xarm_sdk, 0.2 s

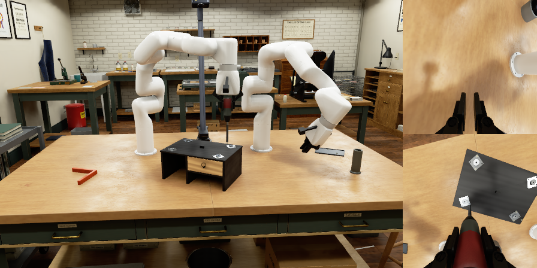R 396 90 327, 1 -1 -100, -21 -98 1, 36. L 361 473 108, -36 -40 -84, -88 -15 45, 13. Camera 1756 -84 585, -96 4 -27, 5 100 -1
right.set_servo_cartesian([396.4, 90.4, 327.5, 179.6, -0.8, -12.1])
right.set_gripper_position(340)
left.set_servo_cartesian([361.2, 472.6, 108.5, 151.8, -17.6, -71.3])
left.set_gripper_position(124)

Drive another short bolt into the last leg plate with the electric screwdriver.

right.set_servo_cartesian([396.3, 90.3, 328.6, 179.5, -0.8, -12.1])
right.set_gripper_position(0)
left.set_servo_cartesian([340.9, 516.5, 103.7, 154.1, -10.5, -68.9])
left.set_gripper_position(78)
